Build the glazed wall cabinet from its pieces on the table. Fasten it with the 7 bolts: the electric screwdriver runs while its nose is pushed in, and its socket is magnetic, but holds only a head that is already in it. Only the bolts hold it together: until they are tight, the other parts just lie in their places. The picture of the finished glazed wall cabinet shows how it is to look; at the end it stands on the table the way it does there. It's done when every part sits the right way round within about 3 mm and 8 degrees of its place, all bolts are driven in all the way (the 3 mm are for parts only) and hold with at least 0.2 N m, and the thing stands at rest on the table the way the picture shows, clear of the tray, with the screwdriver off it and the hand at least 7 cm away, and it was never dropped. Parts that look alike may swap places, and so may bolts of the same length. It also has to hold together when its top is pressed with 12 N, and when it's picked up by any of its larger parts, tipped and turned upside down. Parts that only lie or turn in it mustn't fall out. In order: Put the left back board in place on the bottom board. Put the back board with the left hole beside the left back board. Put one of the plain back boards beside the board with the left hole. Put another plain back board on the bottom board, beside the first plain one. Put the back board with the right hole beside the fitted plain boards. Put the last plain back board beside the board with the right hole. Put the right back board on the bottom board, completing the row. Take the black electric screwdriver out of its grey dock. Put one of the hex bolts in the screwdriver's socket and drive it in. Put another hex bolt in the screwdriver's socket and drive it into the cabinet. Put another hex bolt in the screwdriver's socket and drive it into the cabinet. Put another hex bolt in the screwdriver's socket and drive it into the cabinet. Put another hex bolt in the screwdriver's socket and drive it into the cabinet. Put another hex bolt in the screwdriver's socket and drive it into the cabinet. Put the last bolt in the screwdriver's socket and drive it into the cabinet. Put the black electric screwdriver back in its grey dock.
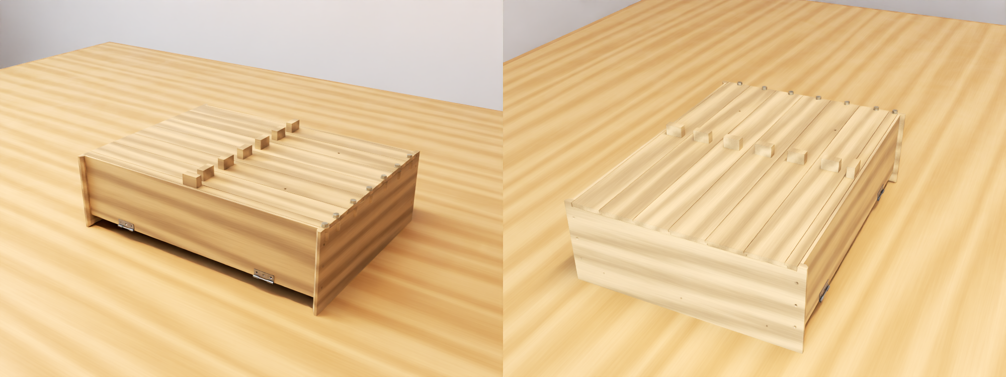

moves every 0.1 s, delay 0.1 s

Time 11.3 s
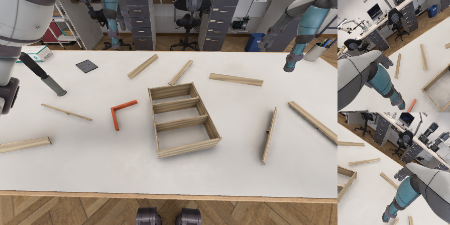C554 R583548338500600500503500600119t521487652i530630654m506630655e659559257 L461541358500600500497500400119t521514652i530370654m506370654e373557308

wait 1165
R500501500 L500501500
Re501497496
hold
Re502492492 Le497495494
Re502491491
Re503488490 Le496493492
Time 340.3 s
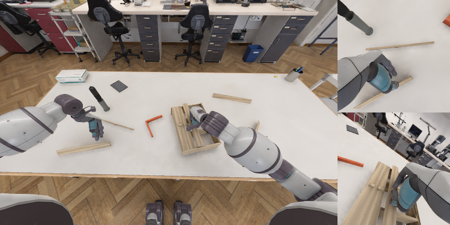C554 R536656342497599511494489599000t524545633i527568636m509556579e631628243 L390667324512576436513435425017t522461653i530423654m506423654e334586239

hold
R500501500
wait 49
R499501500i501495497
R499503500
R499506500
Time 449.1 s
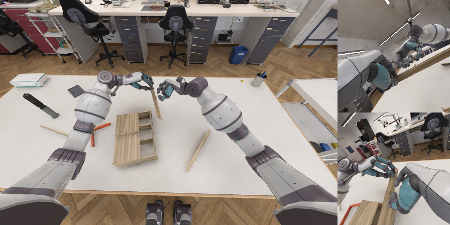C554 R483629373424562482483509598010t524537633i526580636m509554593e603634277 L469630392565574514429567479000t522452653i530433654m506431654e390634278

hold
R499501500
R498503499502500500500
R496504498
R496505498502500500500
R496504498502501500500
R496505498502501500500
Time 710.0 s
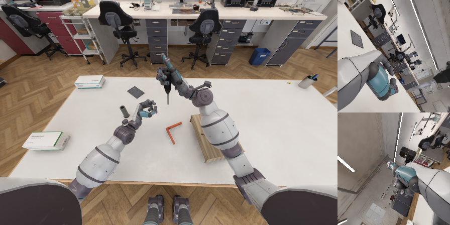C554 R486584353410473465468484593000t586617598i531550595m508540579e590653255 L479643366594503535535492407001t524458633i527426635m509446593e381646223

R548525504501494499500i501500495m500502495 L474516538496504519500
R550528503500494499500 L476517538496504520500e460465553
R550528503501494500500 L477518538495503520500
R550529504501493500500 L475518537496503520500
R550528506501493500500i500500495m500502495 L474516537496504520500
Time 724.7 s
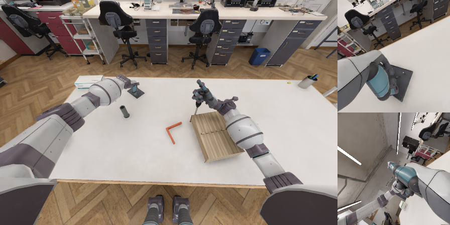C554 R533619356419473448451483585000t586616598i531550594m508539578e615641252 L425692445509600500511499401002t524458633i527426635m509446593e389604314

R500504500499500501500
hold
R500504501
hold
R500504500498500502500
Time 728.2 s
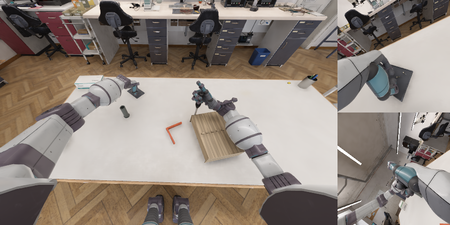C554 R533621356419473448451483585000t586616598i531550594m508539577e615642252 L425692445509600500511499401002t524458633i527426635m509446593e389604314

hold
hold
R501504500
hold
hold
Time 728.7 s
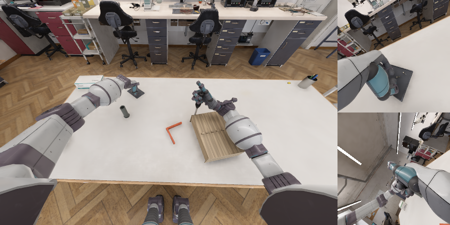C554 R533621356419473448451483585000t586616598i531550594m508539577e615642252 L425692445509600500511499401002t524458633i527426635m509446593e389604314

R500504501
Ri500500495m499502495
hold
hold
hold
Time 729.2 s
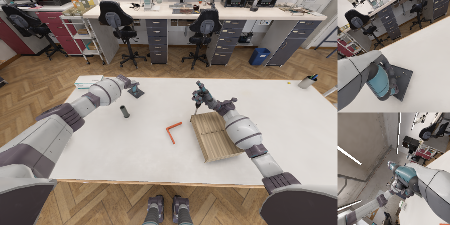C554 R533621356419474448451483585000t586616598i531549594m508539577e614642252 L425692445509600500511499401002t524458633i527426635m509446593e389604314

hold
hold
Re395554486
hold
R498506498499501499500
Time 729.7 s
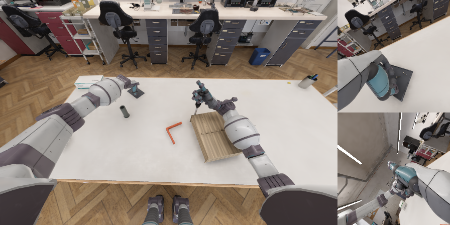C554 R532620356419473447451482585000t586616598i531549594m508538577e599650250 L425692445509600500511499401002t524458633i527426635m509446593e389604314

R496504494502501496500
R490503486508499493500
R485509479512499491500i501500495
R481515474515500489500
R479518473516500487500
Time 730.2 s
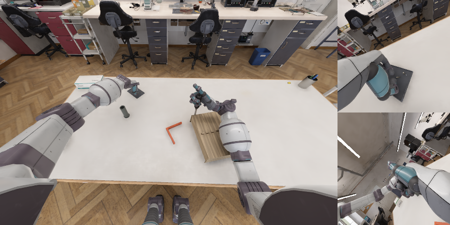C554 R526624348417492445448476582000t586616598i531549593m507538577e590655245 L425692445509600500511499401002t524458633i527426635m509446593e389604314

R479521474516500487500
R481523476516500487500
R488517483511500491500
R495506492505500495500
R500496499
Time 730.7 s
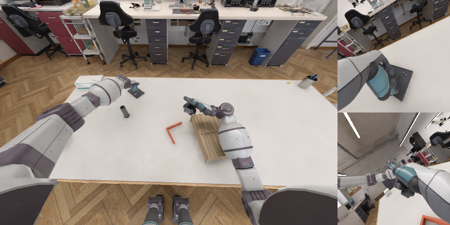C554 R518633338418518446443469576000t586616598i531548593m507538576e592656239 L425692445509600500511499401002t524458633i527426635m509446593e389604314

R500491501
R500492500
hold
hold
R500500500
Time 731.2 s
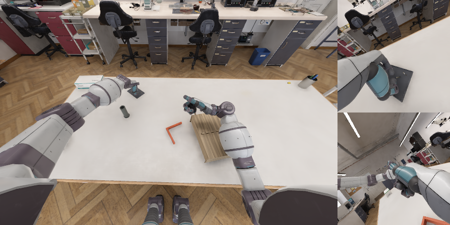C554 R518631338418517446444469577000t586616598i531548593m507538576e593655239 L425692445509600500511499401002t524458633i527426635m509446593e389604314

hold
hold
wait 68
L503500501500501500500
L507501502500502500500
L510502502
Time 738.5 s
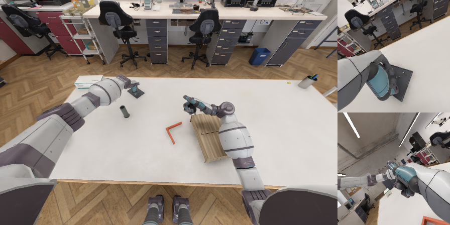C554 R518631338418517446444469577000t586616598i531548593m507538576e593655239 L426692446509600500510499401002t524458633i527426635m509446593e390604314

L510504501
L507505500e504500503
R500499500 L503506500
L500505501
L500505501
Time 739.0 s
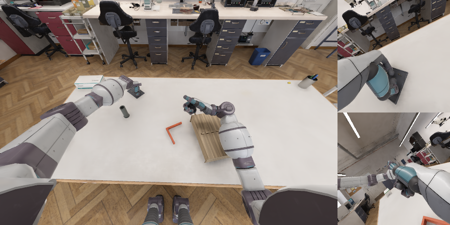C554 R518631338418517446444469577000t586616598i531548593m507538576e593655239 L429694446509600500509499400002t524458633i527426635m509446593e392604316

L501504500
hold
hold
Li500500501
L500502500
Lt500500501
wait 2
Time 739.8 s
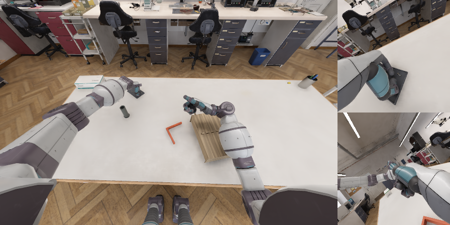C554 R518631338417517446444469577000t586616598i531548593m507538576e593655240 L429695446509600500509499400001t524458633i527426635m509446593e393605316

Li500499501
L500503500
Lt500497500i500503500
Lt500495500i500505500
hold
Lt500497500i500504500
Lt500497501i500504501
Li500504501
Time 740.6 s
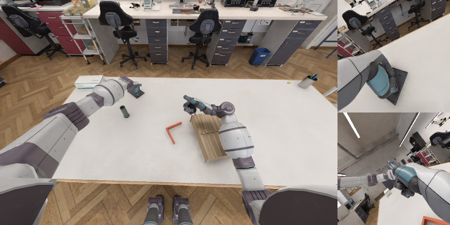C554 R518631338417517446444469577000t586616598i531548593m507538576e593655240 L429695446509600500509499400000t524453633i527432635m509446593e393605316

Lt500497501
Lt500499499i500501499m500500499
Lt501497498i501504498m500500497
Lm500501496
Lm500501496
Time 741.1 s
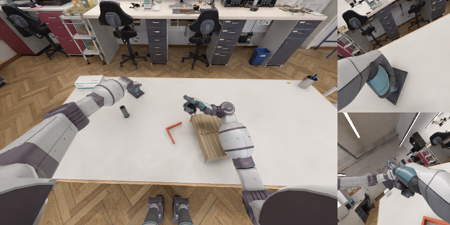C554 R518631338417517446444469577000t586616598i531548593m507538576e593655240 L429695446509600500509499400000t524451633i528434635m509446591e393605316

Lt500497499m500500496
Lm500500496
Lm500500496
Lm500500497
Lm500499497
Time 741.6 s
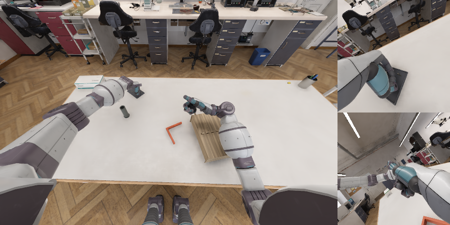C554 R518631338417517446444469577000t586616598i531548593m507538576e593655240 L429695447509600500509499400000t524451633i528435635m509447585e393605316

hold
Lm500499498
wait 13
L500501499
L500498499
L500494499
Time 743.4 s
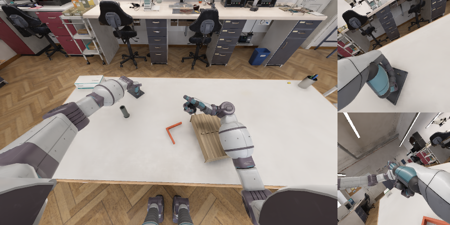C554 R518631338418517446444469577000t586616598i531548593m507538576e593655239 L429695446509600500509499400000t524451633i528435635m509445582e393605316

L501489499
L504485496501501502500
L509484492503502504500
L517483485505503506500
L524483480507505509500
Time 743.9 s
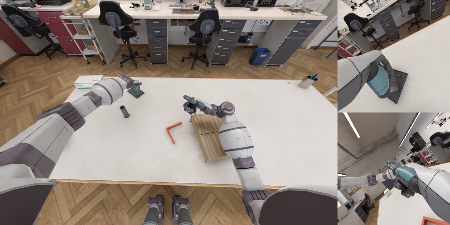C554 R518631338417517446444469577000t586616598i531548593m507538576e593655239 L431689444506600503508502400000t524451633i528435635m509445582e387604313

L531483474509506512500
L537484470511507514500e487506486
L540484468512507514500
L540485468512507515500t501496498
L540486467511507515500m500499499
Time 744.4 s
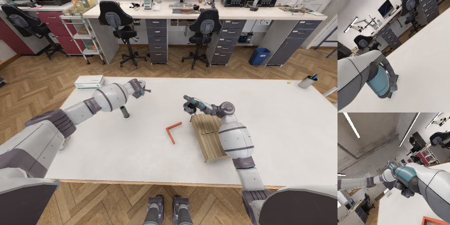C554 R518631338417517446444469577000t586616598i531548593m507538576e593655239 L447680431486597522495521402000t524451633i528435635m509445582e381607306

L541486467511508515500m500499498e503510495
L541486467512508515500m500499498
R500499500 L541486467512507516500m500500498
R500496500 L541486467512507516500e512510500
R500492500 L541485467512507516500
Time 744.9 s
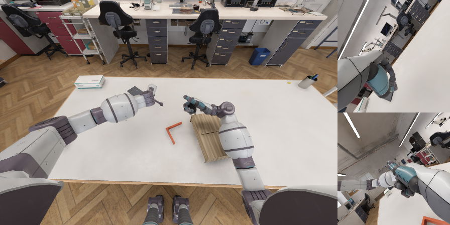C554 R518630338418517446444469577000t586616598i531548593m507538576e593655239 L466671415467583544475537411000t524451633i528435635m509444579e384613303

R500484501500500500500 L540485467512507516500
R499477503498500501500 L540487466512507516500e517511504
R499466506496500503500 L539486467512507516500t501496498
R498459510493499506500 L539486468512507516500
R498452514490499508500 L538487468512507516500e520508506
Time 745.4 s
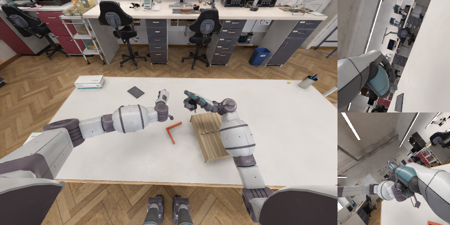C554 R518619340417512445444471578000t586616598i531548593m507538576e593654244 L485662400455561565454546424000t524450633i528435635m509444579e391617304

R497448517488499510500 L538488467512507516500
R498446517487499510500 L537487467513507515500
R498447517487499511500 L538487466512507515500e522506507
R499451515488499510500 L537487467512507516500
R498458512489500509500 L537486468513507516500
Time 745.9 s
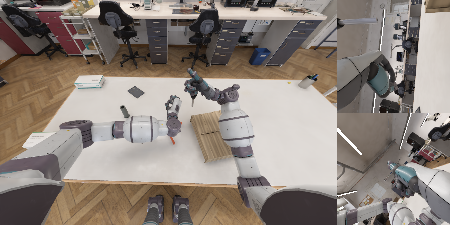C554 R517592348419485443447478582000t586616598i531548593m507538576e589653255 L503654383452533581433546441000t524450633i528435635m509444579e401620308

R498470509492500506500 L536488468513507515500e522504508
R498480506495500504500 L536487469512507515500
R499489503 L537486471512507515500
R500496501 L536487472512507515500e524500510
L531486477511506513500
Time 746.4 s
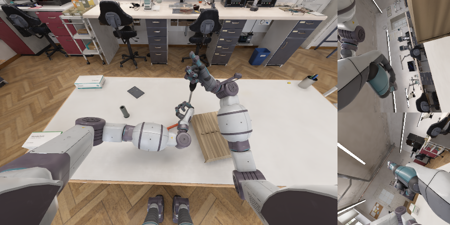C554 R517580352421472445448482584000t586616598i531548593m507538576e588653259 L522646368458503591416537460000t524450633i528435635m509444579e413622311

L525485484509505511500
L516487492506504508500
R499500499500500499500 L508489498504503505500
L502492503e500492506
L499495504501500501500
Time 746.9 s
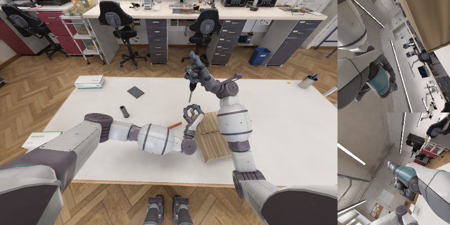C554 R517580352421472445448483584000t586616598i531548593m507538576e588653258 L531639362466485593409529471000t524450633i528435635m509444579e417619315

L499498503
hold
R500499500
hold
hold
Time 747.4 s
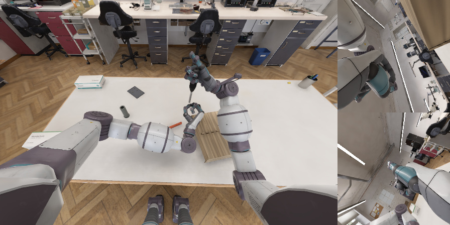C554 R517580352421472445448483584000t586616598i531548593m507538576e588653258 L531638364465485593409529471000t524450633i528435635m509444579e417619316

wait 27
L500499500
L500498500502501501500
L499496501504501502500
L499496501505501502500
L499495501504501501500
L499496500503501501500
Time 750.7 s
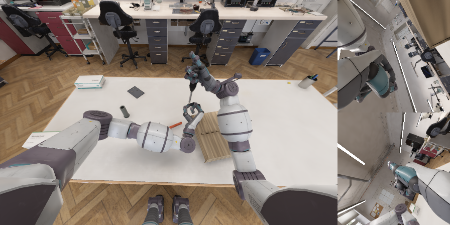C554 R517580352421472445448483584000t586616598i531548593m507538576e588653258 L531637364467480592408528473000t524450633i528435635m509444579e416618316

L499496500
L500497501
L501497502
L501497502
L500498502
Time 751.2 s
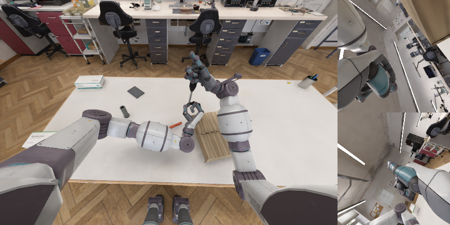C554 R517580352421472445448483584000t586616598i531548593m507538576e588653258 L531635364468478592407528474000t524450633i528435635m509444579e416617317

hold
L500500501498500500500
R500499500500500500500 L500499500492500501500e497496503
L500498500487500502500
L500497499484501502500
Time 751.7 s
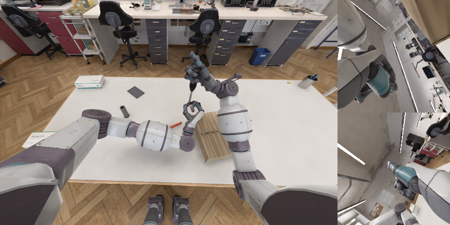C554 R517580352421472445448483584000t586616598i531548593m507538576e588653258 L531635365468483593407525472000t524450633i528435635m509444579e414615318

L500498498484501502500t501496498
L499497498484500502500e493492503
L499498498485500502500
L500497498489500502500
L500500498493501501500
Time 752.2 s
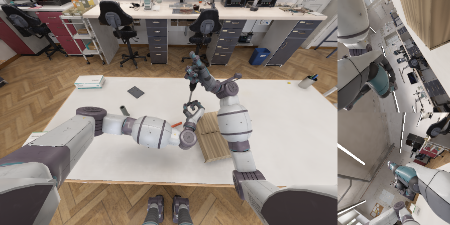C554 R517580352421472445448483584000t586616598i531548593m507538576e588653259 L531635364469507595406513468000t525450633i528435635m509444579e411613319

L500501499496500500500
L500503500498500500500
L500506500
L500508500
L500509499i500502499
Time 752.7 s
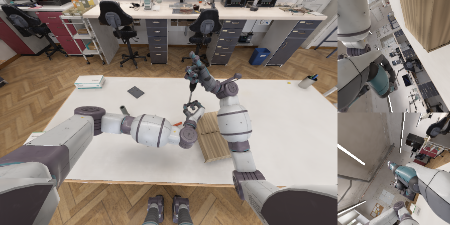C554 R517580352421471445448483584000t586616598i531548593m507538576e588653258 L531636364469511594406511468000t524450633i528435635m509444579e411613318

L501508499t500497499i500502499m500500501
Lt500497498i500503499
hold
L500500500m500500499
Lt500496498m500500499
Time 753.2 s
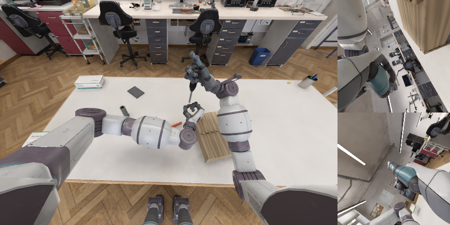C554 R517580352421471445448483584000t586616598i531548593m507538576e588653258 L531639364469511594406511468000t524450633i528436635m509444579e411614317

Lm500500501
hold
Lm500500502
Li500502499m500500502
hold
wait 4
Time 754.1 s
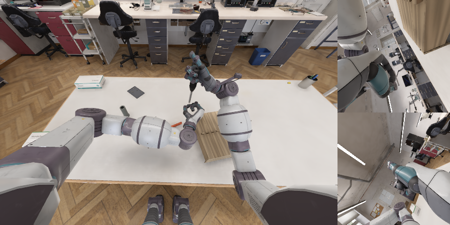C554 R517580352421471445448483584000t586616598i531548593m507538576e588653258 L531639364469511594406511468000t524450633i528436635m509445582e411614317

hold
hold
hold
hold
hold
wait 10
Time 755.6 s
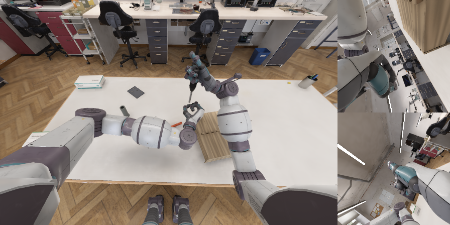C554 R517580352421471445448483584000t586616598i531548593m507538576e588653258 L531639364469511594406511468000t524450633i528436635m509445582e411614317

hold
hold
hold
hold
hold
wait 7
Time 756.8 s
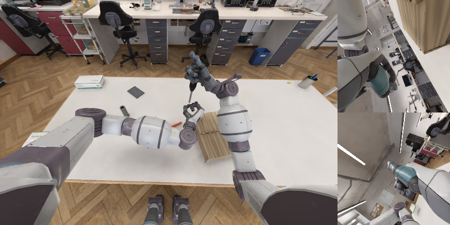C554 R517580352421471445448483584000t586616598i531548593m507538576e588653258 L531639364469511594406511468000t524450633i528436635m509445582e411614317

hold
hold
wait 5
L501500497t500498498i500501499m500501501
L502499493t500502499i499496500m500500503e503500501
L505498486t500507501i499490501m500501509
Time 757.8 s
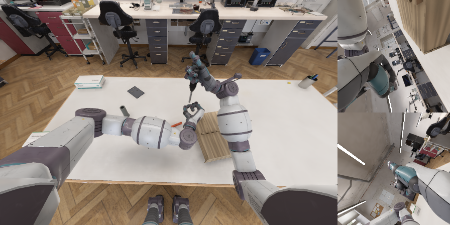C554 R517580352421471445448483584000t586616598i531548593m507538576e588653258 L531639363469511594406511468000t524450633i528436634m509445583e412614317

L507496480t500509501i499489501m500499506
R502502500 L507497481t500502501i500497501m499498505
R506506500 L504498489t500502500i500498500m499500504
R511513501
R518521503501499499500 Li499498500m500501501
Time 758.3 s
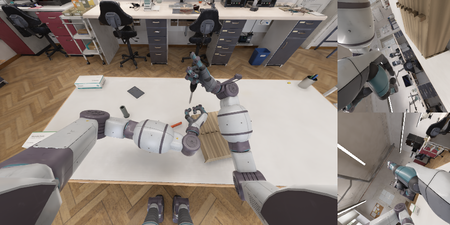C554 R519583352421471446448483584000t586616598i531548593m507538576e588653257 L533638356469511594406511468000t524457633i527426635m508445592e415617317

R524529504501498499500 L497501503499499499500m500500501
R529535506 L493502506498498498500e495497501
R532539507500498500500 L486505512496497495500
R534540508 L478507519495495492500
R531538507501498499500 L470511526492493490500
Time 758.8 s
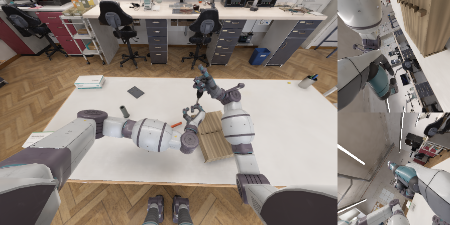C554 R534600355423470444447483583000t586616598i531548593m507538576e591653254 L528640361466518592408515463002t524457633i527425636m508445593e410616315

R525533505501498499500 L464513531491492488500e472497490
R518527503501498499500 L460514534490491486500
R511521502 L458515536490490485500e470494489
R506514501 L458515537489490485500
R502508500501499499500 L459514536489491486500
